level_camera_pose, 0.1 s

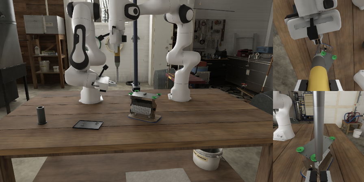R -128 258 1087, 98 17 9, 9 0 -100, 4. L -109 60 1089, 0 100 0, 12 0 99, 32. Camera 473, 0 27 96, 100 -1 0
R468565522598517509509500400004 L473515522500600500512500599032

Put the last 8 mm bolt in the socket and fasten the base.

R464566521598517509509500400007 L476514523500600500512500599001
